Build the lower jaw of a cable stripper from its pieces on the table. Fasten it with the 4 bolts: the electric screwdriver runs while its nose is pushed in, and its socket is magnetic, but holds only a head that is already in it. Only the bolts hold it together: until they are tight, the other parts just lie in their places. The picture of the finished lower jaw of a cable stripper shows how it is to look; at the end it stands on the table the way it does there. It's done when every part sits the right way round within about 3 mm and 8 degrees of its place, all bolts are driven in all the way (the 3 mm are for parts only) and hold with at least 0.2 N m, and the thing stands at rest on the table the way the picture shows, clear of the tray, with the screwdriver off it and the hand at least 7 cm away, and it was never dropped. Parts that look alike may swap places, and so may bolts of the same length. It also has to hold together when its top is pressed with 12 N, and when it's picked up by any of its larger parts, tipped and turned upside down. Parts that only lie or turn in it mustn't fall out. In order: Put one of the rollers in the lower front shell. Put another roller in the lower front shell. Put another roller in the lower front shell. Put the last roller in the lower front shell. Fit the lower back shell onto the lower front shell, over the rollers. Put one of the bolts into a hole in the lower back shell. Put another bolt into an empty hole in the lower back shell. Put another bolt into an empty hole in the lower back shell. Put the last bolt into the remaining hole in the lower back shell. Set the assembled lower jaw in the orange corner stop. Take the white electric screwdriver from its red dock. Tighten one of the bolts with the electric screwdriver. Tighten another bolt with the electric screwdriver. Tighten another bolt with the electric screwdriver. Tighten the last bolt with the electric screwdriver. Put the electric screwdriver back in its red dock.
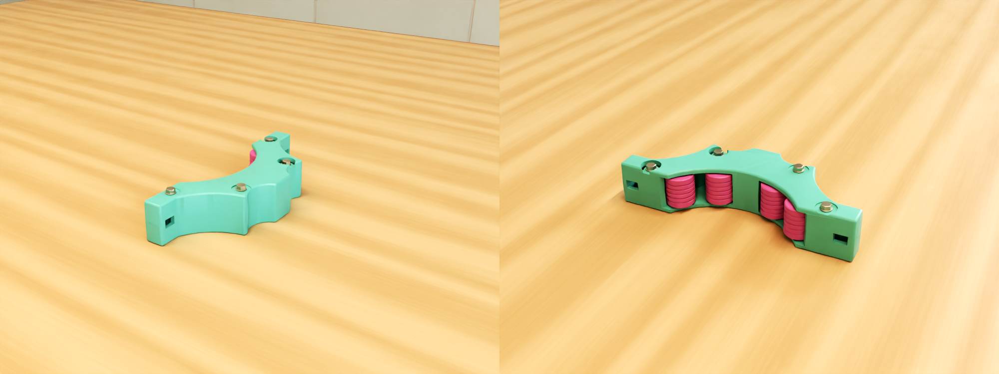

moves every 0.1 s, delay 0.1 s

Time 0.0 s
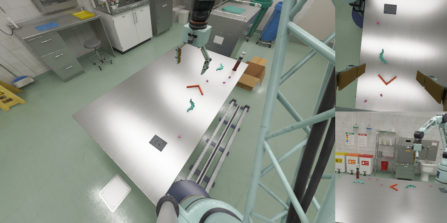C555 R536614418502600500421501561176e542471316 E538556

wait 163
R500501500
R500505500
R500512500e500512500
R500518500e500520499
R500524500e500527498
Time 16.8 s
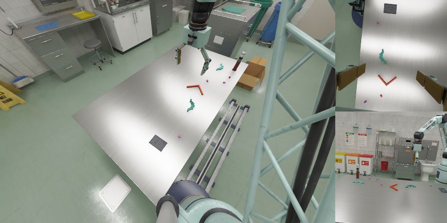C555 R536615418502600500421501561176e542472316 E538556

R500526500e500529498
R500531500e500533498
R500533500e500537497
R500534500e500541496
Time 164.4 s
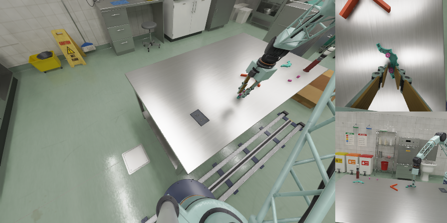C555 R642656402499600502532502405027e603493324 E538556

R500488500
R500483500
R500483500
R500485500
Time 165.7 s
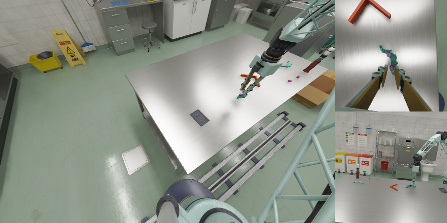C555 R642647402500600502532502405027e601488320 E538556

B527491507
B534487510
B540484512
B546482513
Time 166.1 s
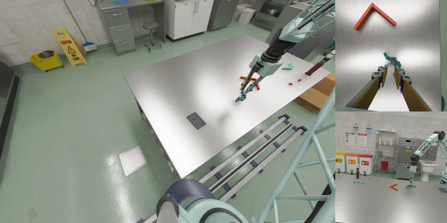C555 R642647402500600502532502405027e599488319 E538556

B552479514
B556477515
B559475517
B561472518
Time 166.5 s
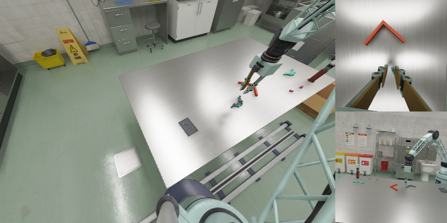C555 R642647402500600502532502405027e601488320 E538556

B563471519
B565470519
B564468519
B562468518
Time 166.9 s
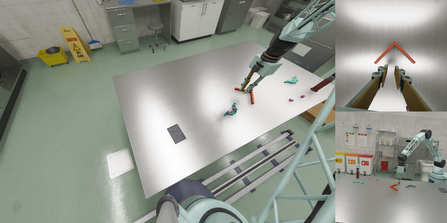C555 R642647402500600502532502405027e601488320 E538556

B559469517
B556469517
B552471516
B547473515
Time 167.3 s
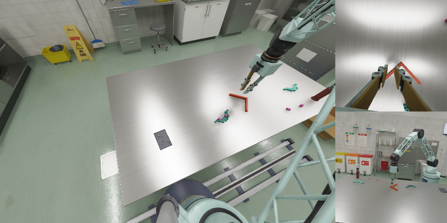C555 R642647402499600502532502405027e599488319 E538556

B541475513
B536478511
B530481509
B523485507
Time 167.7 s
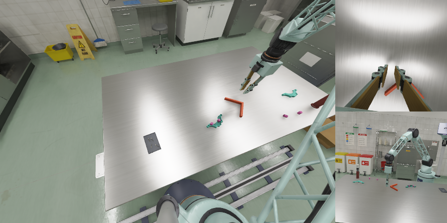C555 R642647402499600501532502405027e600488320 E538556

B516490505
B509495503
hold
hold
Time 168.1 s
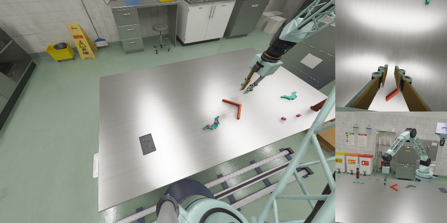C555 R642647402499600502532502405027e601488320 E538556

hold
hold
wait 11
R500500500500500500509
R500496500500501501500
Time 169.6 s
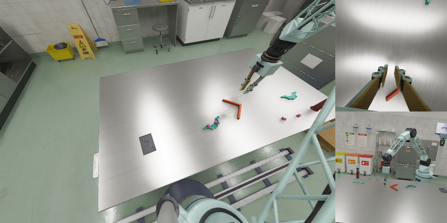C555 R642647402499600502532502405027e601488320 E538556

R501492500499503503500
R505488497498505505500
R510487495498507507500
R516487491498509509500
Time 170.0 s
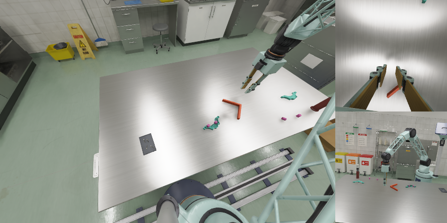C555 R643644402496600501528502404036e603488319 E538556

R522489488498510511500
R527493485498511512500
R529495483499512513500
R529497483500512514500
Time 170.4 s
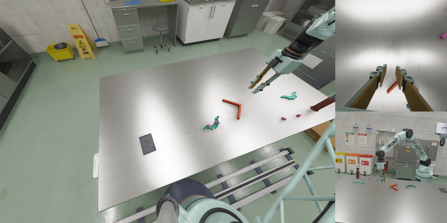C555 R653639396480598500511502401036e614491316 E538556

R531498482500513514500
R531499482500513513500
R530499482501512513500
R530501482502512514500
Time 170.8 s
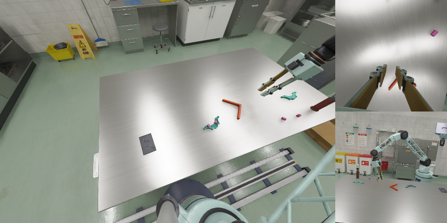C555 R666638388462593505492502400036e630497311 E538556

R530502482502513514500
R530504482503513513500
R530504483504513513500
R530506483504512513500
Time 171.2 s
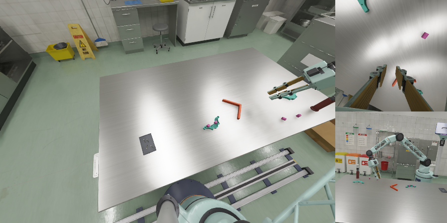C555 R678639381448583517473502404036e646505303 E538556

R530509483505512512500
R526513485505512511500
R522515488505511510500
R514518493505509508500
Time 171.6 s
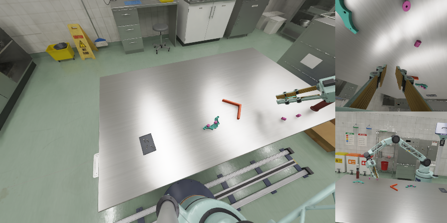C555 R690643374438572531456502410036e661514294 E538556

R508517495504508507500
R503515498503506504500
R501513499501503502500
R499508500
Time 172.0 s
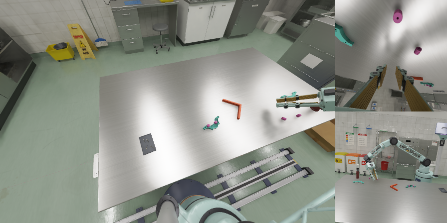C555 R693649372436565541448502415036e669522289 E538556

hold
R500499500
hold
hold
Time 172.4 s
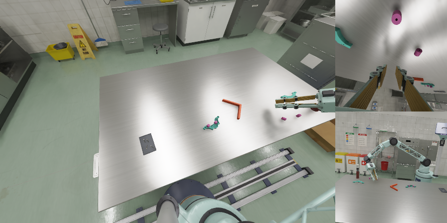C555 R693651372436565541447502415036e670523289 E538556

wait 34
R501496499500500499500
R502490499499500498500
R508486496498500497500
R515486492497500496500
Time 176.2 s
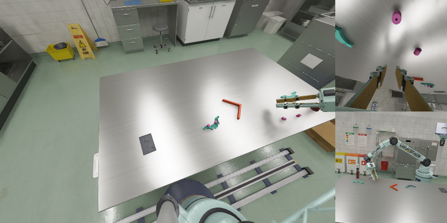C555 R694649372437566541447502415036e669521289 E538556

R524489487497500495500
R530492483496500494500
R536496481496500493500
R539498478495500492500
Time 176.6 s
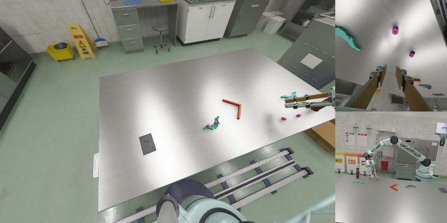C555 R703644367442572538447502415036e669518285 E538556

R542503477495500491500
R541508478495500491500
R536515481495500492500
R528521485495500492500
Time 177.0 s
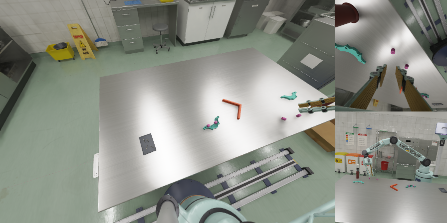C555 R719644358449579534447502415036e673520281 E538556

R517525491496500493500
R507525496497500494500
R502520499
R500514500
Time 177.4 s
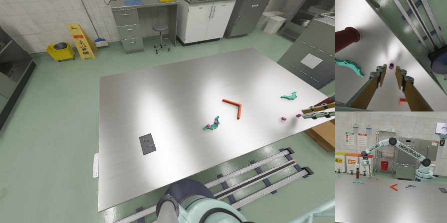C555 R729654352457586529448502415036e676524281 E538556

R500508500
R500504501499500499500
hold
R500500500500500499464
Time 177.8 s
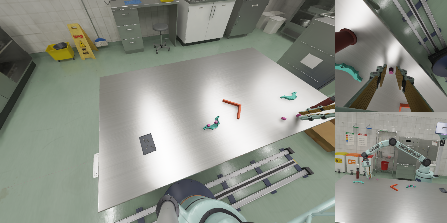C555 R729658352458586528448502415036e676525282 E538556

hold
hold
hold
hold
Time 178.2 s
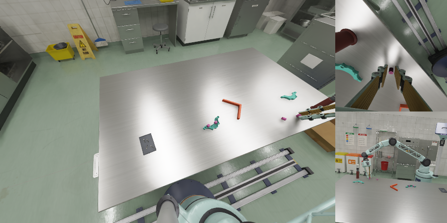C555 R729659352459587528448503415028e676525282 E538556

hold
hold
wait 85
R500499500
R499493500
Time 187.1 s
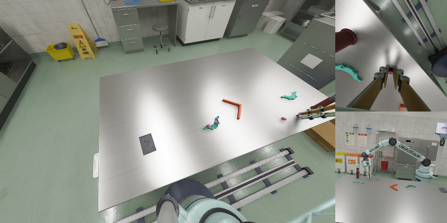C555 R729658352459587528448503415016e676525282 E538556

R499488500498500499500
R500487500494500497500
R500489500490500495500
R500490500487500494500
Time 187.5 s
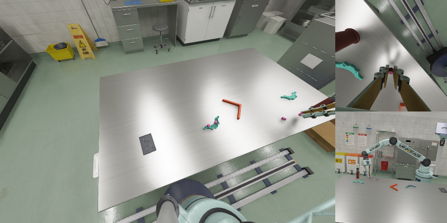C555 R729655352461588525448501415016e673522283 E538556

R499489501485501493500
R498488502484501491500
R496487503483501490500
R495488504483501489500
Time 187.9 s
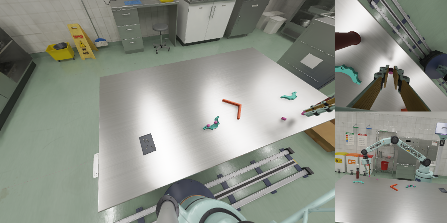C555 R729649353471596506445489417016e667517289 E538556

R494491506483501488500
R492492508484501488500
R491494509484501487500
R491496508485500486500
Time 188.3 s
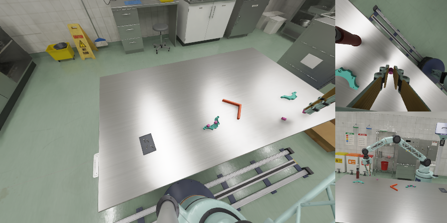C555 R726645355487598485440480422016e656514300 E538556

R490497509485500486500
R490498509486500486500
R490501509486500485500
R490502509487500484500
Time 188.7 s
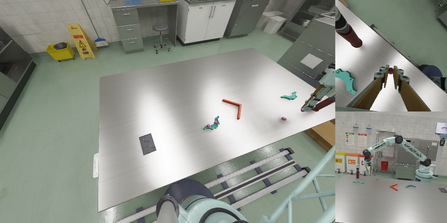C555 R722643359505594467435478427016e646513311 E538556

R490502510488499484500
R490503509489498483500
R491505508489498483500
R492508507490498483500
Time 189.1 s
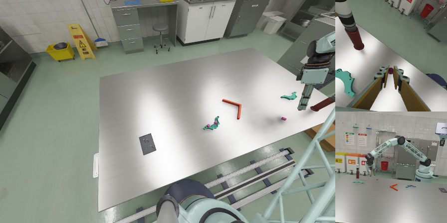C555 R718645362526584453431482430016e635515322 E538556

R493511507490497483500
R494512506491496482500
R496513505492496482500
R498512503494495484500
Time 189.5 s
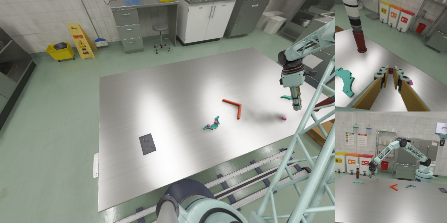C555 R715649365547569444430490429016e626521332 E538556

R499512502495495486500
R499510501496495488500
R499510501497496490500
R499509500498497493500
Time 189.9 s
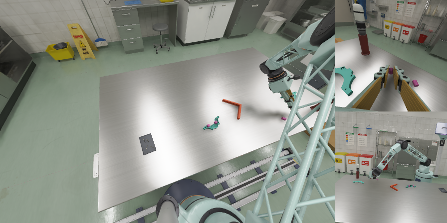C555 R715653366562555444434498425016e621526339 E538556

R499507500498498497500
R500504500499499499500
hold
hold
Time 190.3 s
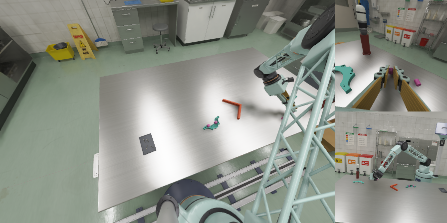C555 R715656366566550444436500424016e619530342 E538556

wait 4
R500501500
R500503500
R500504500
R500504500
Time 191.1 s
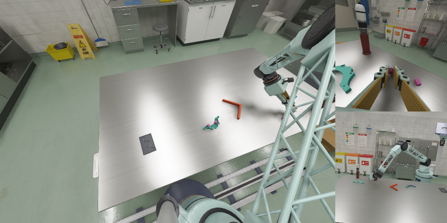C555 R715657366566550444435500424016e619530342 E538556

R500503500
R500503500
R500503500
R500503500
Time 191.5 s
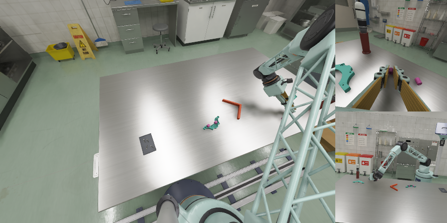C555 R715658366566550444435500424016e620531342 E538556

R500503500
R500504500
R500500500
hold
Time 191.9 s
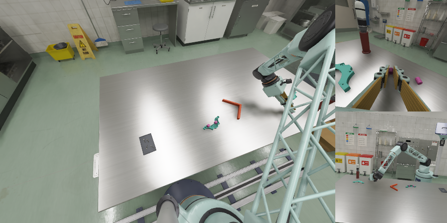C555 R715659366566550444435500424016e620532343 E538556

hold
hold
hold
hold
hold
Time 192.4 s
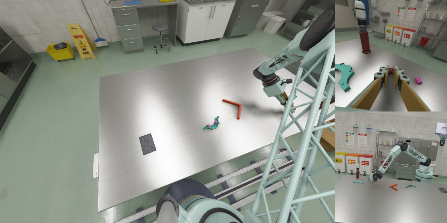C555 R715659366566550444436500424016e620532342 E538556

R500500500500500500519
hold
hold
hold
hold
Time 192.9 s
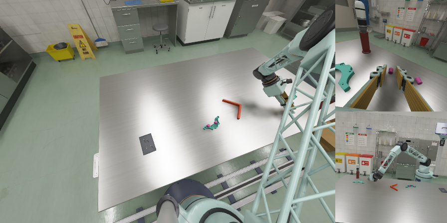C555 R715659366566550444436500424036e620532342 E538556

hold
hold
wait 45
R500498500
R500492500
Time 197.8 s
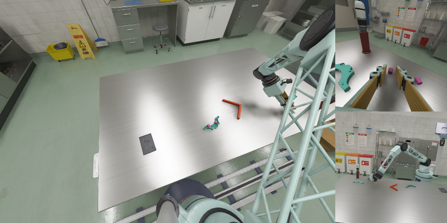C555 R715659366566550444436500424036e620532342 E538556

R500487500502500502500
R500489501505500505500
R500493500507501508500
R499494500509500511500
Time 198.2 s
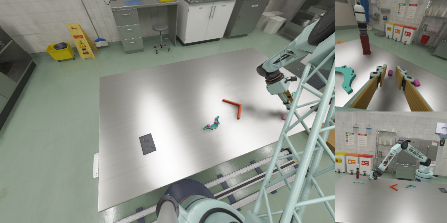C555 R715654366564555447436501423036e619526340 E538556

R499493500511500513500
R499490500513500515500
R499492502514501516500
R498490501514501515500
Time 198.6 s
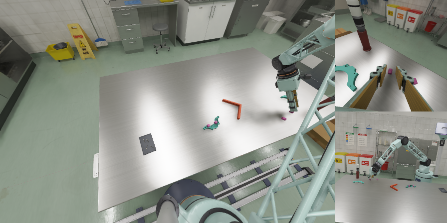C555 R714651366552573457436501424036e622514331 E538556

R497492502514500515500
R496491502514500516500
R496493504514500516500
R496494504513500516500
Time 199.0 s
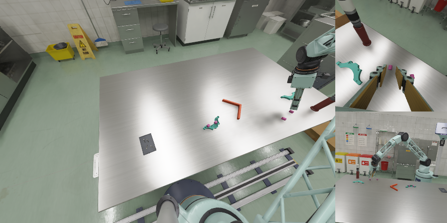C555 R713648367535589472435502424036e626502319 E538556

R495494504514500516500
R494495505514500516500
R493495505514500516500
R492497505514500516500
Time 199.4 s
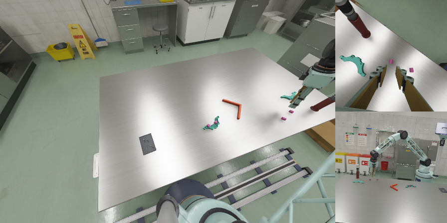C555 R710645369516598489435502424036e632496309 E538556

R493499505514500516500
R493500505514501516500
R492500505514501516500
R492500505514500516500
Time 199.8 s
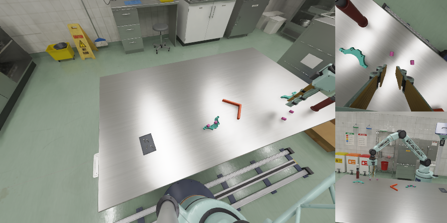C555 R707645371495600507434502425036e639495300 E538556

R492502506514500516500
R492503506514500516500
R492501505514500516500
R492501505514500516500
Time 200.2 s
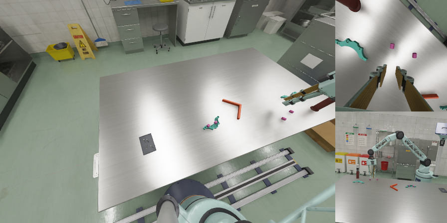C555 R703645374475594524434502425036e648499294 E538556

R493503505514500516500
R493505505515500516500
R493506504515500516500
R494507503514500516500
